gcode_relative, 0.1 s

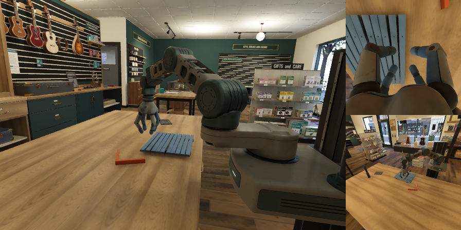R 566 -351 101, 0 0 -100, 70 -72 0, 56, tips 0 -38 157, 37 0 157, 0 38 157, -37 0 157. Base. Camera 277 583 398, 16 -96 -21, -99 -17 4

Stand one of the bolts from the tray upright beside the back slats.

G91 G1 X0.0 Y0.0 Z3.0
